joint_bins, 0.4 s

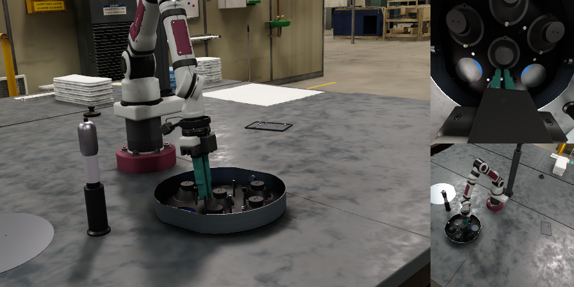R joints 14 36 120 4 21 -40, 357 -79 27, 11 2 -99, 21 -98 0, 6. Camera 1169 -741 435, -73 63 -27, 66 75 -5

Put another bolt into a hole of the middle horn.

128 129 128 129 127 128 13
